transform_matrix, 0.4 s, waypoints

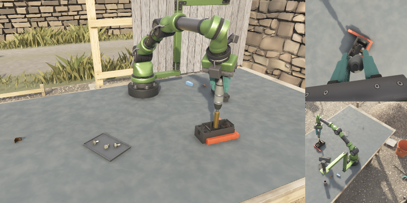R 524 91 210, -24 37 -90, 82 57 1, 31. Camera 1104 -386 493, -84 33 -43, 37 93 -1
matrix: -0.513 0.823 -0.244 0.524 0.737 0.569 0.365 0.091 0.440 0.007 -0.898 0.210; gripper: 0.031

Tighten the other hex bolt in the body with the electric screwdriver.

matrix: -0.513 0.823 -0.244 0.523 0.737 0.568 0.366 0.100 0.440 0.008 -0.898 0.193; gripper: 0.000
